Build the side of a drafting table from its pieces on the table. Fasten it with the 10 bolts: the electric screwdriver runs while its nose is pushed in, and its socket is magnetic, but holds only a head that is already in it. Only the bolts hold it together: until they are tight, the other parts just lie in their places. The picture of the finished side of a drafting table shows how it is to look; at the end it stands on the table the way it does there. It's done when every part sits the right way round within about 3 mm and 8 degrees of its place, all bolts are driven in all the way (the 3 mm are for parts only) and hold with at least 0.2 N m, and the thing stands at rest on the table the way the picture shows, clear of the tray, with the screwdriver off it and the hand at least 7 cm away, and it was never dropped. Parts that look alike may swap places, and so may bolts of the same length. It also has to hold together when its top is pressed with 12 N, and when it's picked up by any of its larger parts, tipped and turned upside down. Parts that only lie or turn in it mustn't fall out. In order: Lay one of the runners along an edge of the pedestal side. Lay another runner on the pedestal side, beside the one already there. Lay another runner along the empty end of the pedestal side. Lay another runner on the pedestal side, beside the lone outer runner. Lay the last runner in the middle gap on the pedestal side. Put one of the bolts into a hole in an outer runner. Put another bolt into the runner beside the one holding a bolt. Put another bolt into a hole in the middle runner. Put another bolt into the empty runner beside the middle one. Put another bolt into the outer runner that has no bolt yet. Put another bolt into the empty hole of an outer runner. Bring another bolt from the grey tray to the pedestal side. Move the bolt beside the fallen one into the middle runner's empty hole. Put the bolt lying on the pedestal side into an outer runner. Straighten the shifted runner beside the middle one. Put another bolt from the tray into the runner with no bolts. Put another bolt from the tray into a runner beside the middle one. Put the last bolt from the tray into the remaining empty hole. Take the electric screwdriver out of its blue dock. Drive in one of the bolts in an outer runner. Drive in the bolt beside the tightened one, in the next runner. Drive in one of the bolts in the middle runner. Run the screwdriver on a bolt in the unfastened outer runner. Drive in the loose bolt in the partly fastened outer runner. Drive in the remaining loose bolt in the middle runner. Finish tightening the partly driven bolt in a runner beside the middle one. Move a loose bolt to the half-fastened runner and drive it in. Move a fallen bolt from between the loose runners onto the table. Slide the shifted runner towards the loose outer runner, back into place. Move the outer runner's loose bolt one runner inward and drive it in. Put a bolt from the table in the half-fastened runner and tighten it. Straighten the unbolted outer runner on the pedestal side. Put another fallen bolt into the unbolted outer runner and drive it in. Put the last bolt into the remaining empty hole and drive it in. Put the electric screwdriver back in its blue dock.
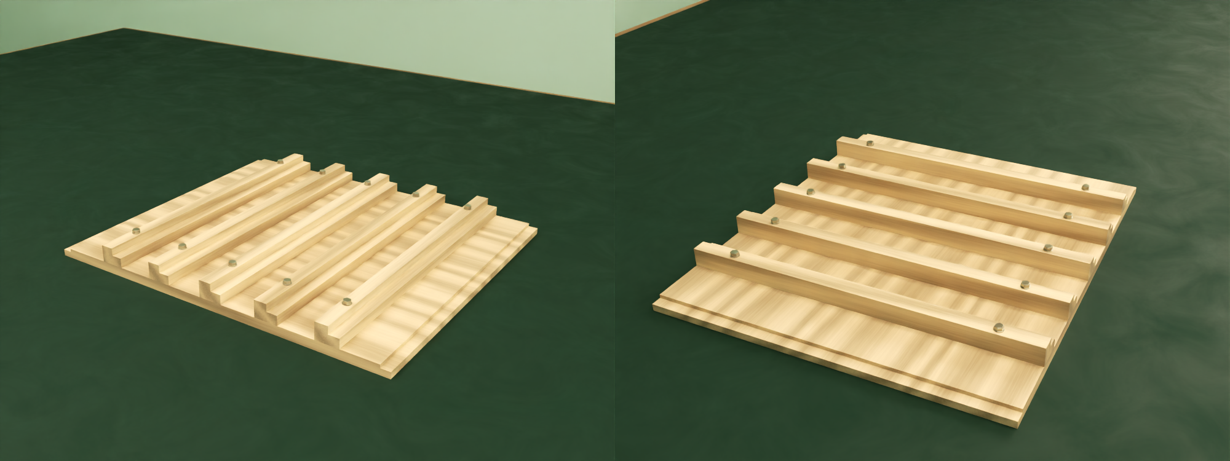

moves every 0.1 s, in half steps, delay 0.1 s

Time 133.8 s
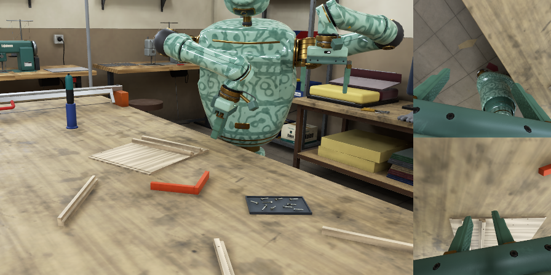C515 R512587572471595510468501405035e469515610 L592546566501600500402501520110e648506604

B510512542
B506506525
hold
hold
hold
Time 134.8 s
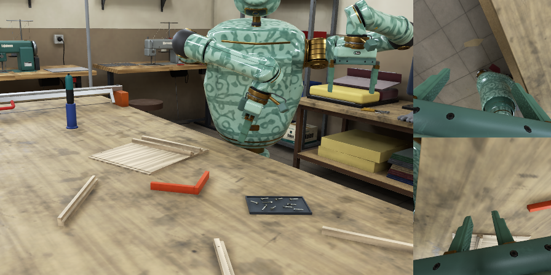C515 R528587565470595507478501402035e485515597 L609546567501600500400501510110e663506612

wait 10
R494498499497502499500
R486498497494504499500
R472498490492510498500
R456498484488514496503
R437498477482520495500
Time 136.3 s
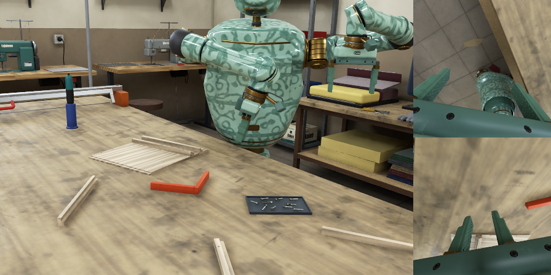C515 R525587564471596505475497403035e481515597 L609546567501600500400501510110e663506612

R422498470477526494511
R412498465474532493500
R404496465473532492508
R404496468473532489500
R403496467473532489500
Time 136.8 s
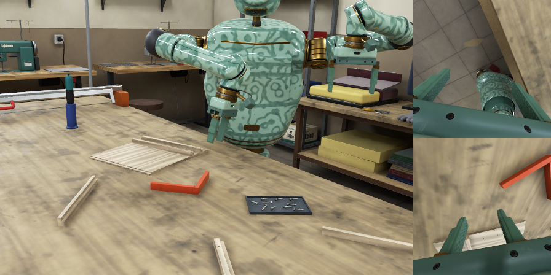C515 R505586556476597491452481414054e460515601 L609546567501600500400501510110e663506612

R404498465473532489500
R404498465474532486500
R404496465474532486500
R404496465476532485505
R406496464474532483500
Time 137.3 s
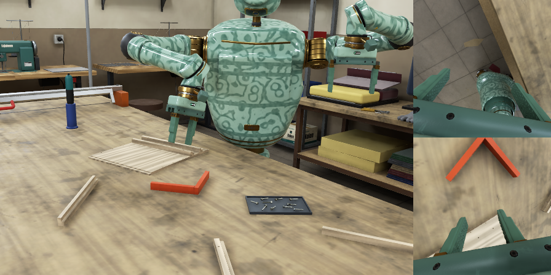C515 R479586546483595474427470439054e439519613 L609546567501600500400501510110e663506612

R406494464475530481497
R406494464475530481500
R406496464477530480500
R407496466477530480500
R406494467477528477500
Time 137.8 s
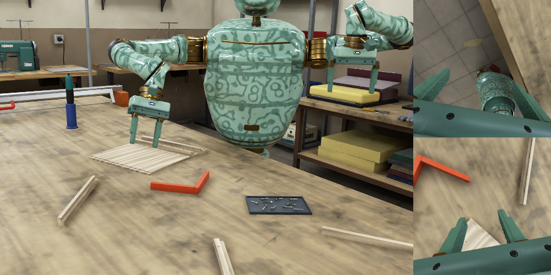C515 R454585537489590458408475469056e427526625 L609546567501600500400501510110e663506612

R406494467477528477500
R409494465477526477500
R418494468481524479500
R433496475485520481500
R452496482488514486500
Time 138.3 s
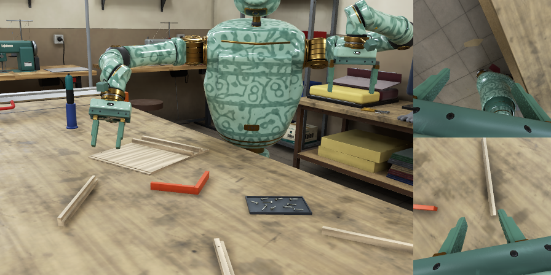C515 R430584528495582443400491497056e422531632 L609546567501600500400501510110e663506612

R469496490492508491500
R485496496495504496500
R494498499
R500500500
hold
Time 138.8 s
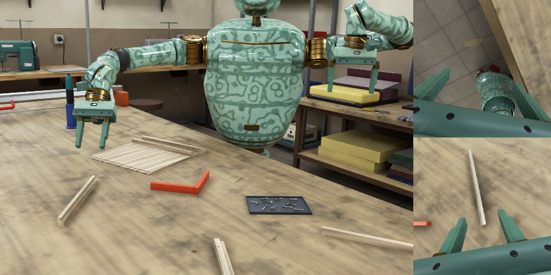C515 R422583525496579438400499504056e421533632 L609546567501600500400501510110e663506612

hold
hold
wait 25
R500498500499500498503
R502506496
R503516491500500500489
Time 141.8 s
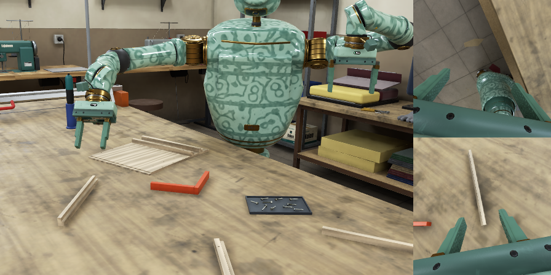C515 R422583525497579438400500504059e421533632 L609546567501600500400501510110e663506612

R505534479
R504548471500500500492
R505558465
R505562465500498500497
R505554468
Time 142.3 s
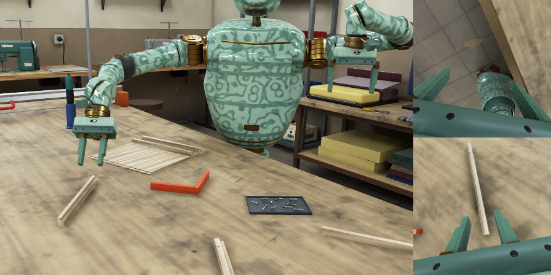C515 R423595518497579439400500504040e427538626 L609546567501600500400501510110e663506612

R502542470
R500530476
R499522481
R499514488
R500510493498500501503
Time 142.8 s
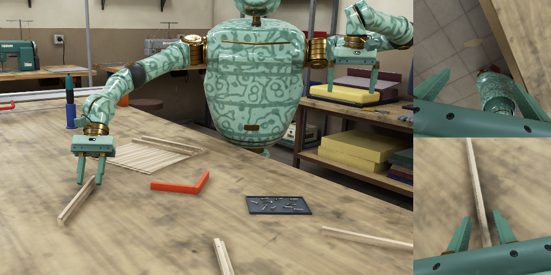C515 R424605511498579439400500503040e438544616 L609546567501600500400501510110e663506612

hold
R500500500500500500495
hold
R500498500500500500460
hold
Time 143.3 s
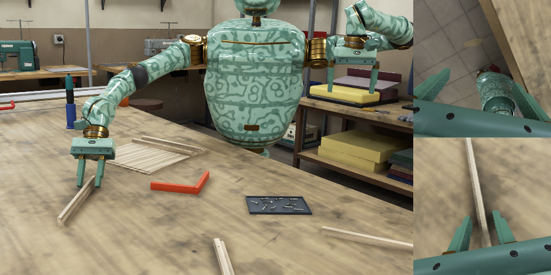C515 R424606511498579439400500503023e440545615 L609546567501600500400501510110e663506612

hold
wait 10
R501492502 L494500499498498504500
R501486502 L487504495497494509491
R501474502 L476508490496490515500
R502464503 L467510483496488522476
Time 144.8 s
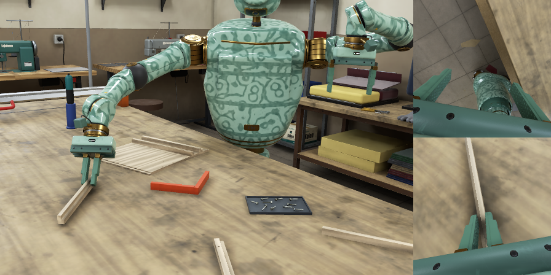C515 R424604511498579439400499503014e440545615 L607547566497600498400497507101e663507612

R510450508501498494500 L457514479493484529500
R521440510502496489500 L448516477490480536480
R537440519503492483500 L442518474491478540500
R551444526505490479500 L441516472491478544489
R567454535507490478500 L438516469492478546500
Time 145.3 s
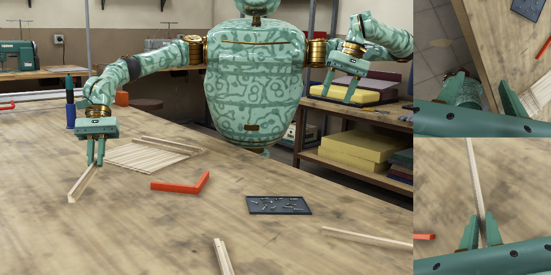C515 R430591513507580440400508499014e434539619 L594552559469595490406468492051e664516611

R580462540505490479500 L437516468494478548500
R588472545505490479500 L442514471497480545500
R591478545504490481500 L450512476496482541500
R594484547504490481500 L463508484497486531500
R597486551504492481500 L476504490499492520500
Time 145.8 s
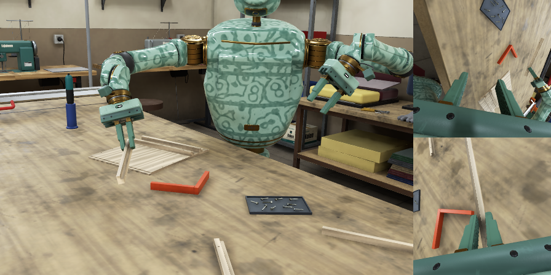C515 R451583524525579445404525492014e426536626 L579556552439576478427435478050e665529611

R599488551503492483500 L489502495498496511500
R599490551504492485500
R602490552504492485500
R599490551502492484500e496500505 L498498501
R598490550502492484500 L498498501
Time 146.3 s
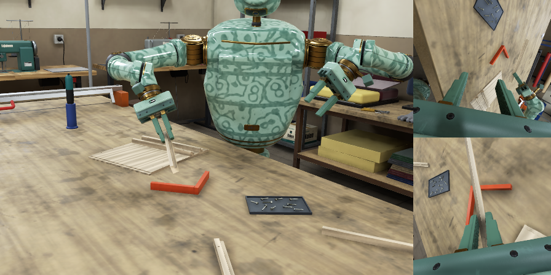C515 R478580537539577449409538487014e423537630 L577556551434572476432430476050e665533611

R598490552502494484500
R601492553503494486500
R599492551503492486500
R599492551502492484500
R598492552502494484500
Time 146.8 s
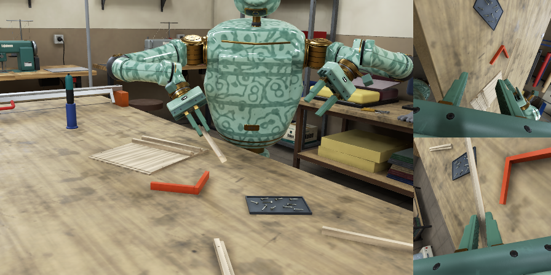C515 R504578550552572453415550483014e424539629 L577556551434572476432430477050e665533611

R596492553503494486500
R595492552503494486500
R594490550500494486500
R594490550500492486500e533520473
R592488551500492486500
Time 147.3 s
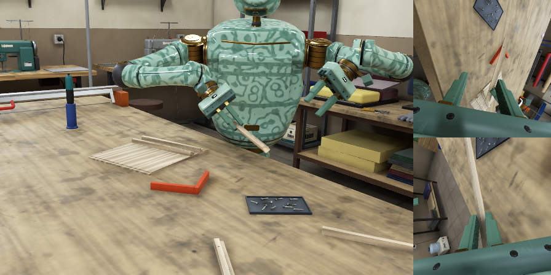C515 R529576563563565457423560479014e430544624 L577556551434572476432430477050e665533611

R591488550502494484500
R580490540501496487500
R566492533501496490500
R546492525499496491500
R529492519500496493500
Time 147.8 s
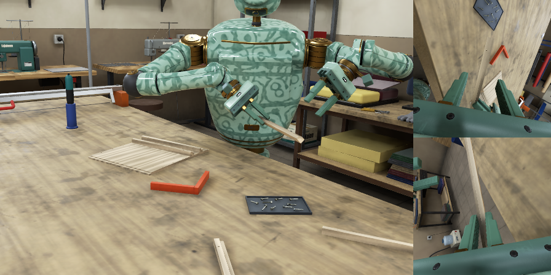C515 R550574574571558461431569477014e441551617 L577556551434572476432430477050e665532611

R514496510
R505498504
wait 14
L498500501500500500503
L494506502
L486514504500500500496
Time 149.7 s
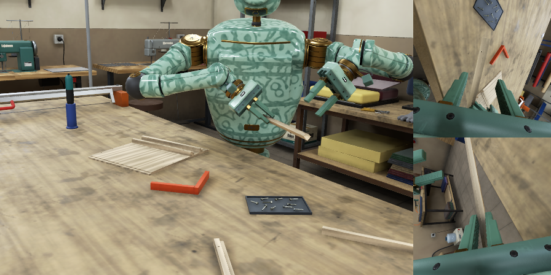C515 R553573575573556462433570476014e443553616 L577556551434572476432430477050e665532611

L477524506
L467532505502500499492
L462538504
L462540501500498500497
L466536499
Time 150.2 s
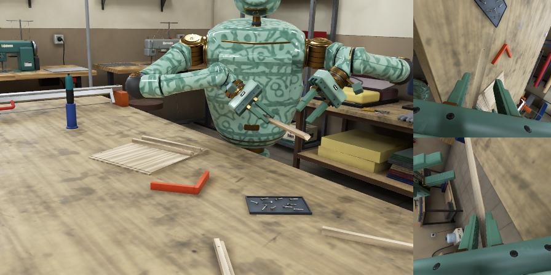C515 R553573575573557462433570476014e443553616 L570563552435572477432431476042e662536609

L472530497
L476524497
L481518496500500500497
L488510496
L494506499
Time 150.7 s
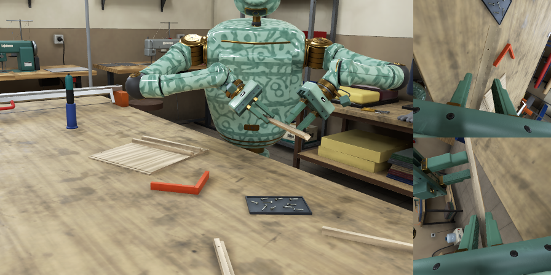C515 R553573575573556462433570476014e443553616 L563571551435572476432431476036e657540605

hold
hold
L498498501500500500464
hold
hold
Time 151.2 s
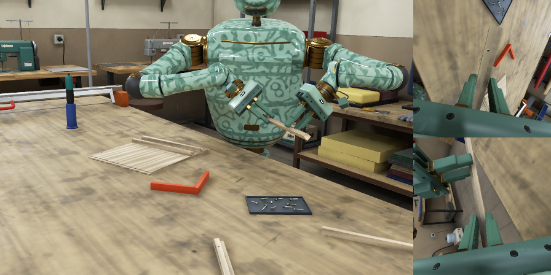C515 R553573575573556462433570476014e443553616 L562572550435572476432431476019e657540605

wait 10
R501498502500500500514
hold
hold
hold
R498498501500500500510
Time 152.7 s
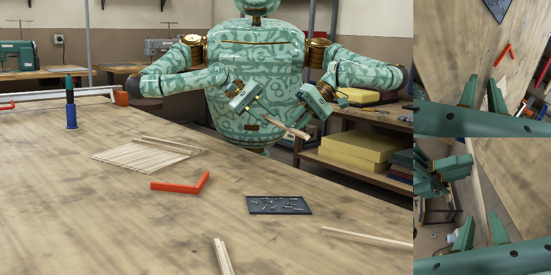C515 R553573575573556462433570476028e443553616 L562572550435572476432431476019e656540605

hold
R492492506
R482484512e480484506
R467474520500500500504 Le503494501
R456466525
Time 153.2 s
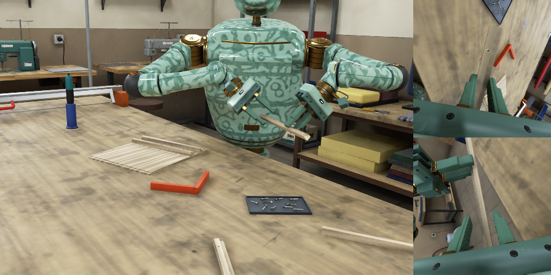C515 R551572576573556462433570476038e441551616 L562572550435572476432431476019e656540605

R449458527 L501498502
R445458532
R451462528500500500504
R466472521
R481484511
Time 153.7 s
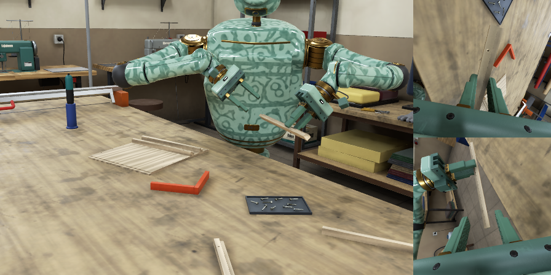C515 R538562583573556461433570476046e429544625 L562572550435572476432431476019e657539605

hold
R498498501
hold
hold
hold
B500500495
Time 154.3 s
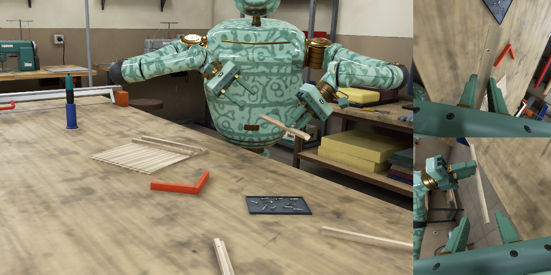C515 R535560585573556461433570476046e427543627 L562572550435572476432431476019e657539605

B500500485
B500500474
B500500464
B500500454
B500500445
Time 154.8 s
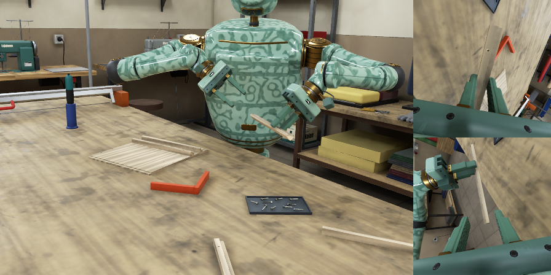C515 R526560586569556455431570482046e422543636 L550572550433572482430431481019e650539597

B500500437
B500500431
B500500425
B500500421
B500500418
